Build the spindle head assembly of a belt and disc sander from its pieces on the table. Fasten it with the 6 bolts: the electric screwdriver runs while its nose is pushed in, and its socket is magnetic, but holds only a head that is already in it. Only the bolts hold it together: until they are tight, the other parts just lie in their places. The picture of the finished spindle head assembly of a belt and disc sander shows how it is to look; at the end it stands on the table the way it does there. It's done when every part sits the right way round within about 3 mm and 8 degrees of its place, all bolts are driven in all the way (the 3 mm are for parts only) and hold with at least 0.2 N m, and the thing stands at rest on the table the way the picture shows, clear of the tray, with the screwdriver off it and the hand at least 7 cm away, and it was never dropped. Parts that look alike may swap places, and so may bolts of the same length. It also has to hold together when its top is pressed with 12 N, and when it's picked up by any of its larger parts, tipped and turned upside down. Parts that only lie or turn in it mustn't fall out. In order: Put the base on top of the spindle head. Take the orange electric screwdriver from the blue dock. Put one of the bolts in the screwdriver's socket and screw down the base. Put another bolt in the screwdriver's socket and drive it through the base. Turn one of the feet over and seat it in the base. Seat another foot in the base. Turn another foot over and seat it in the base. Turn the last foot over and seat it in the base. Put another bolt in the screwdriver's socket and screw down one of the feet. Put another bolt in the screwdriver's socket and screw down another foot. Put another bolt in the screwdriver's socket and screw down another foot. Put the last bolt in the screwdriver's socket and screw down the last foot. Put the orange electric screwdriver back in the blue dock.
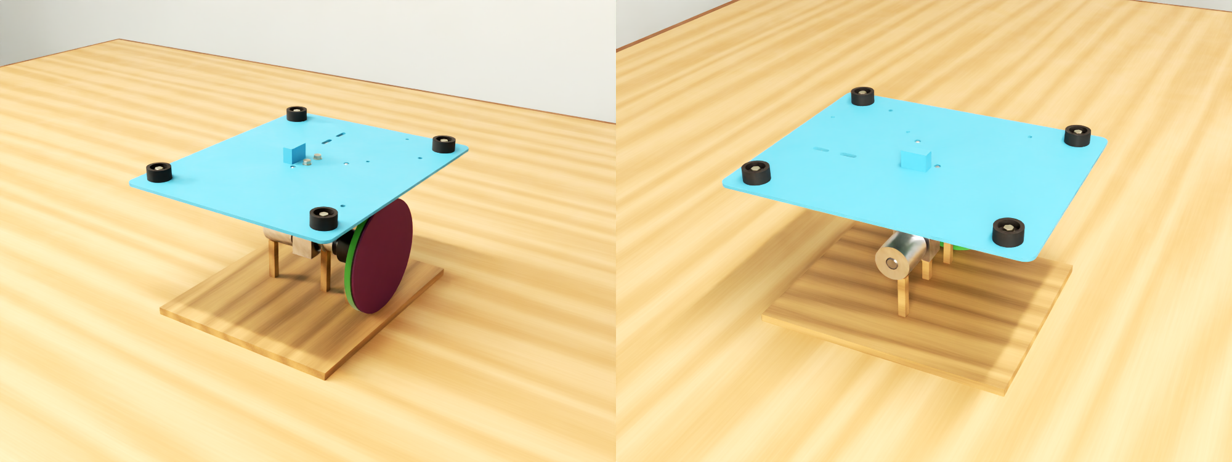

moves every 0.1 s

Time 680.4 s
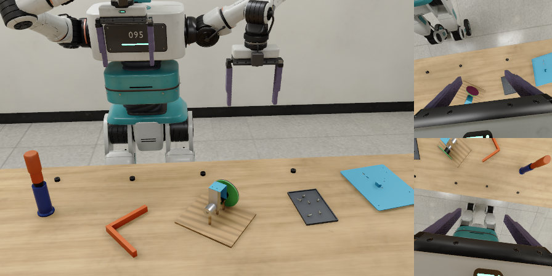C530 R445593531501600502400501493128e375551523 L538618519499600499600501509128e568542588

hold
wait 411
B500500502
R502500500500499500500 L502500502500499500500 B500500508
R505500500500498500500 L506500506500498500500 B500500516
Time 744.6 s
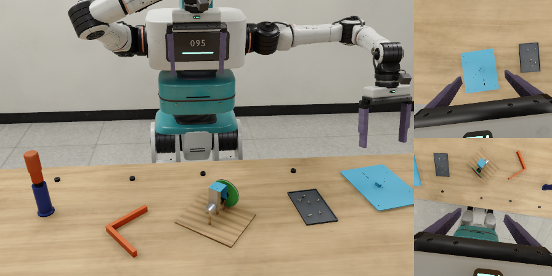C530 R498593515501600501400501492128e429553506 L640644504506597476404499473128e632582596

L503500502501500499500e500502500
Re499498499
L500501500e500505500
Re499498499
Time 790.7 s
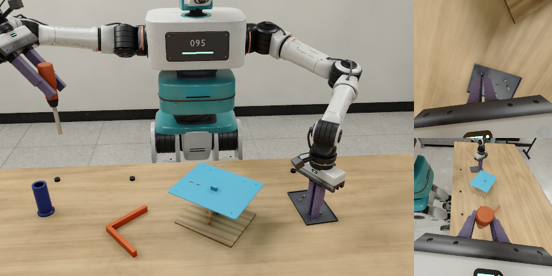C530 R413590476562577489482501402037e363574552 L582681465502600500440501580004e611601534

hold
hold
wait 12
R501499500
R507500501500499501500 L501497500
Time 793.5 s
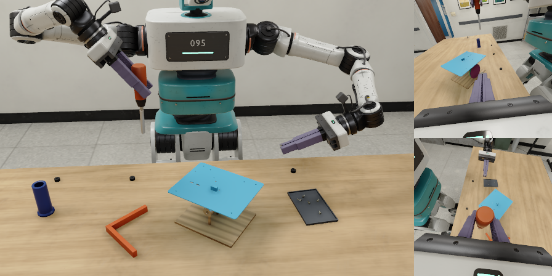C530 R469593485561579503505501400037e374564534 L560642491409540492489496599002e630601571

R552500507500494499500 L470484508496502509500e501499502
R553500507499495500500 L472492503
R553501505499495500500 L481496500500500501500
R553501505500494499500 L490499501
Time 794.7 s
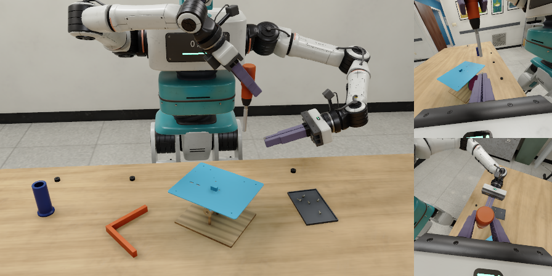C530 R539595495559578521532501405037e426554506 L548637493406532492491499600002e630601570

R540500505500498499500
R529500502
R519501500
R510501499
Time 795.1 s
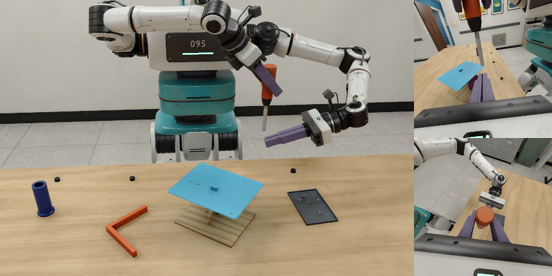C530 R553596496559578522534501406037e440554505 L548637493406532492491499600002e630601570

hold
hold
hold
hold
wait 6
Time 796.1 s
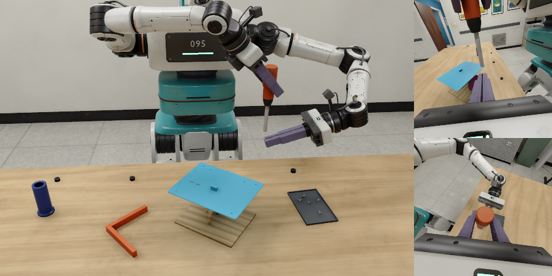C530 R554596496559577522534501406037e440554505 L548637493406532492491499600002e630601570

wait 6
L500499500500500500506
L499496501500500503500
L499492502499500506500
L499491502499500508500
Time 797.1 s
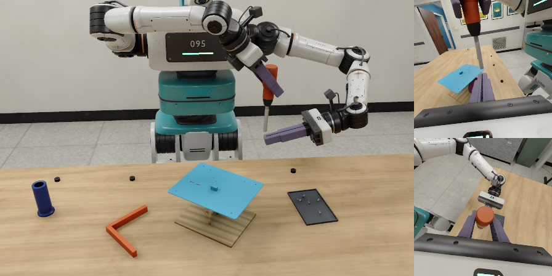C530 R554596496559577522534501406037e440554505 L548635493404526491491499600002e630602571

L498491501500500508500
L498492500500500505500
L499494500
L501496501500500501500
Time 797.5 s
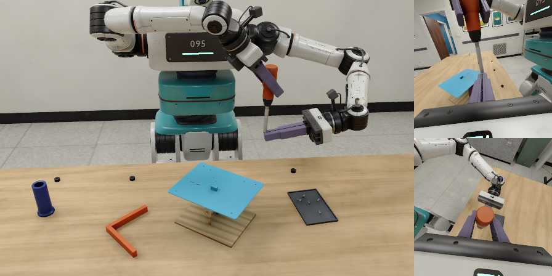C530 R554596496559577522534501406037e440554505 L547632493402520491491499600002e630602571

L501496501499500502500
L500496501499500503500
L499495501500500505500
L498495501500500506500
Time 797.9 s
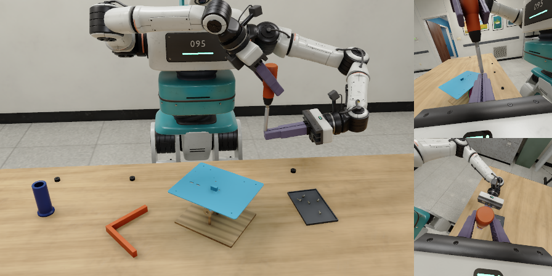C530 R554595496560577522534501406037e440554505 L547631494402515491491499600002e630603572

L498495500499500506500
L498495499499500507500
L498495499499500507500
R500503499499500500500 L498496499499500507500
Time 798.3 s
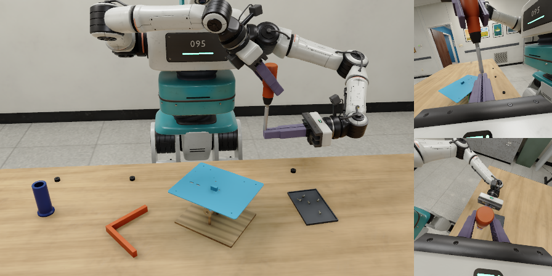C530 R554595496559577522534501406037e440554505 L547630493401506491491499600002e629605571

L499496500500500506500
L499498501500501505500
L498498501499501504500
L498501501499500503500
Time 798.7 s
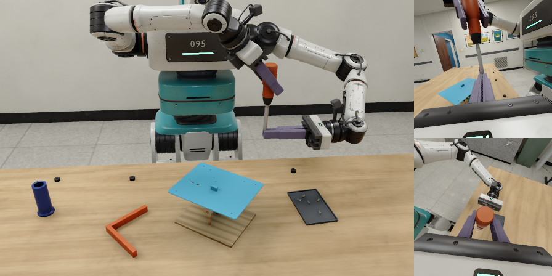C530 R554595496559577522534501406037e440554505 L547630493400500491491499600002e629607570

L499504501
L500503500
hold
hold
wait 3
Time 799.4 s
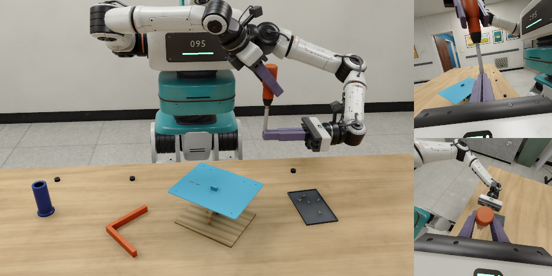C530 R554596496559577522534501406037e440554505 L547631493400499491491499600002e628608570

hold
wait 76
L499500501500500500514
L499500501500500500508
hold
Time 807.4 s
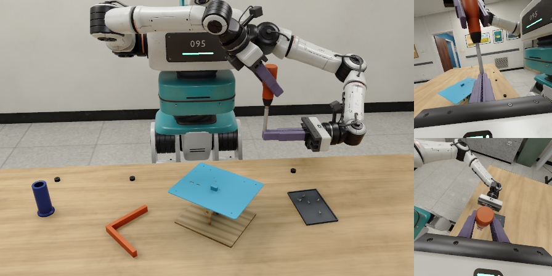C530 R554596496559578523534502406037e441555505 L546631493400500491491499600002e628608570

hold
hold
hold
hold
hold
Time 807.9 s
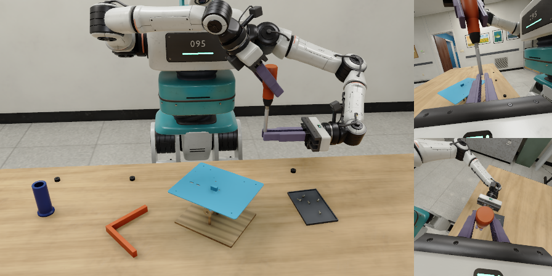C530 R554596496559578522534501406037e440554505 L546631493400500491491499600010e628608570

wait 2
L502500500
L507500501
R497499500 L515502501
R491498499 L526506500
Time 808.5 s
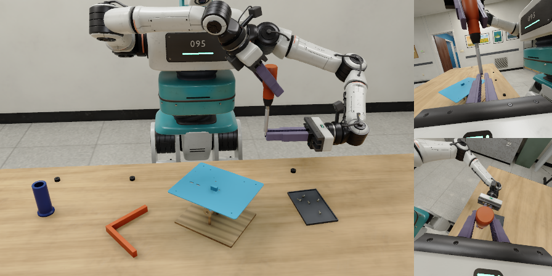C530 R554596496560577522534500406037e440555505 L549632494400499491491499600010e629608570

R484499495500501501500 L532511498504500497503
R475503488500503500500 L531516494512500489503
R467509479500505500500 L526521490519498481503
R464514470500507500500 L519524487524495475503
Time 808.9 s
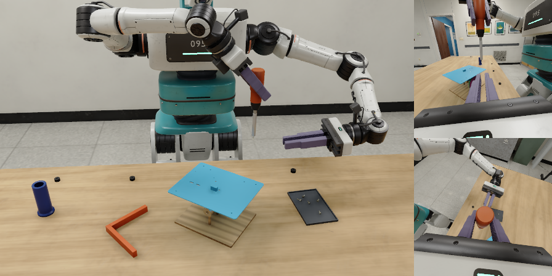C530 R543598490560577519529500404037e430555505 L563639491402517491488484598013e629605570

R465517465500508501500 L516525484527493472496
R464519463500508501500 L516525483527490472500
R464519464500508500500 L517526483525486471500
R465517466500508500500 L517525483523484471500e497487483
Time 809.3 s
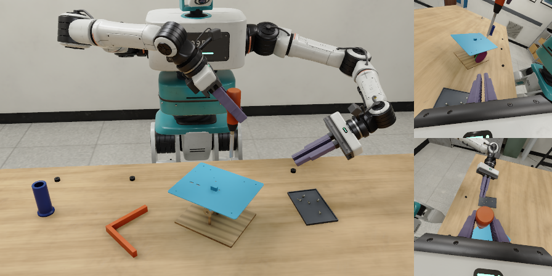C530 R527606474562578511517500401037e418561505 L571650484420559493461457582008e629600564

R470516471500507500500 L517524483522482471500
R479518478500506500500 L519524485520479471500
R487518486500504500500 L520523486517477471500
R494515494 L520521485514476470500
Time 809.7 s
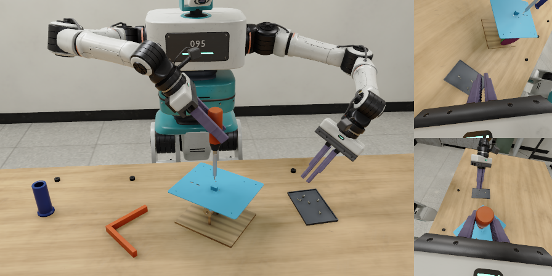C530 R518614464563577506508501400037e411566505 L579661478454589497422462550008e626596554

R498511498 L520518484511476471500
L519516485507478474500
L516513488504481479500
L511509492502487485500
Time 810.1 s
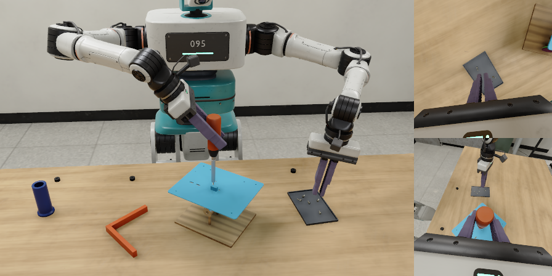C530 R517618463563577506508501400037e411567505 L587667472489599500403489520008e619594542

R500499501 L507505495501492490500
hold
L500501500
hold
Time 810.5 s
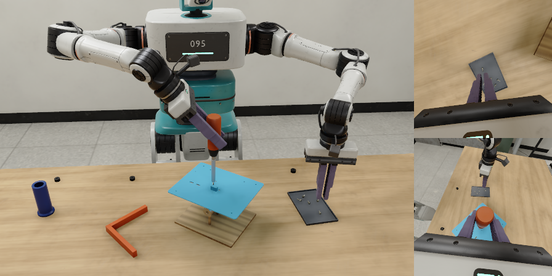C530 R517618463563577506508501400037e411567505 L589668471501600501400501509008e617594539

hold
hold
hold
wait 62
R499501501 L500504500500499500500
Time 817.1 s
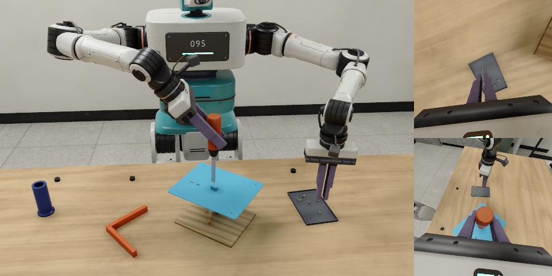C530 R517618463563577506508501400037e411567505 L589669471501600501400501509008e617594539

R498502503 L501510500
R498504502 L500517500500498500500
R499504501 L498522499500497500500
R500504500 L499521500
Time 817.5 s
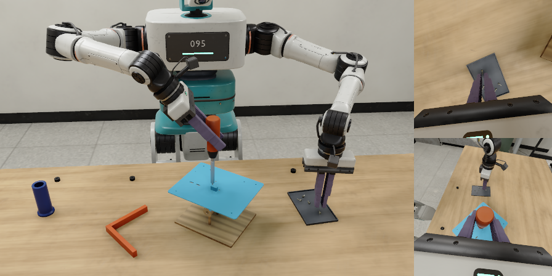C530 R516619464563577506508501400037e410568505 L589676471501600502400501506008e616597539

R501503500 L500514500
R501503501 L499510500
R500502501 L499508500
R498502501 L500505500500499500500
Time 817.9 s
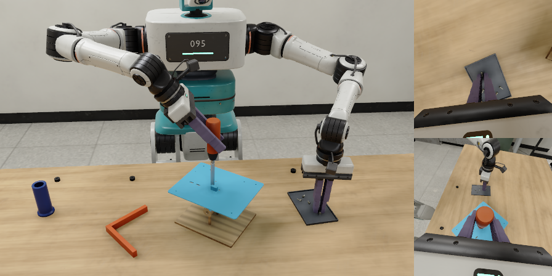C530 R517621464563578505508500400037e410568505 L588681471501600501400501506008e616599538

L500503500500499500492
R498502500
R499502499
hold
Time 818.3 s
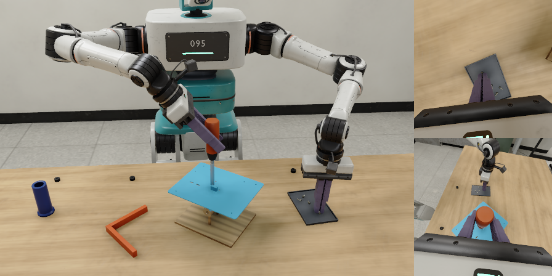C530 R516621464564577505508500400037e409569505 L589681470501600501400501505001e616599538

R501503498
R501503499
R500502500
hold
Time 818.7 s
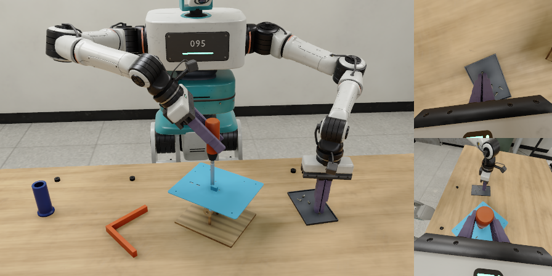C530 R516621464563577505508500400037e410568505 L588681470501600501400501505002e616599538

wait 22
R500503500 L501499501
R500505500 L501493501
R500506500 L499484502500502502500
R499507500 L497477504499506505500
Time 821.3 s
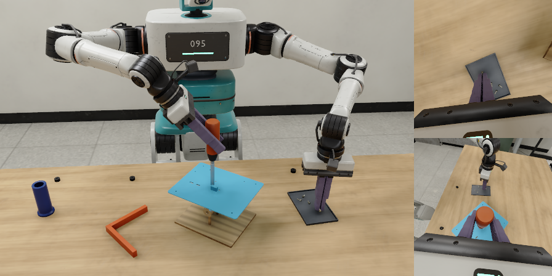C530 R516621464563577505508500400037e410569505 L588677471500600501400500507002e617598539

R500508500 L492475508498514512500
R500509500 L484476513496523520500
R500510500 L480476515493527524500
R500511500 L479475515490528526500
